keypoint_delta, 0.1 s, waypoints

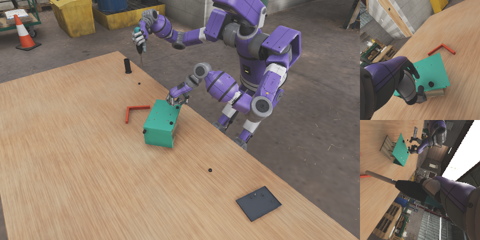R -260 490 1185, -79 34 -52, 55 0 -84, 0, tips 65 96 78, 21 36 85, 5 31 77, -12 23 56. L -15 693 922, -3 100 0, 99 3 12, 13, tips 17 -27 107, 17 -66 108, 6 -43 74, -10 -41 66. Base. Camera 845, 0 65 76, 100 0 0

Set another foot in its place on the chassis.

R500498502501502497501502497t499499502i500500491m500501492r500505495 L501500499504500502495499501t500500500i500500500m500500500r500500500 B503502500
